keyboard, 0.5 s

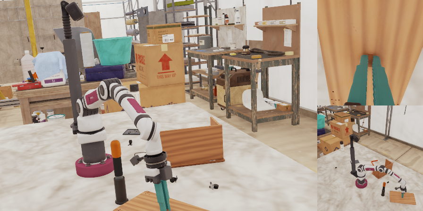R -24 546 978, 10 99 -9, 64 1 77, 7. Camera 608, -2 22 97, 100 8 0

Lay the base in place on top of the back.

> d44 r52 w50 q6 x7
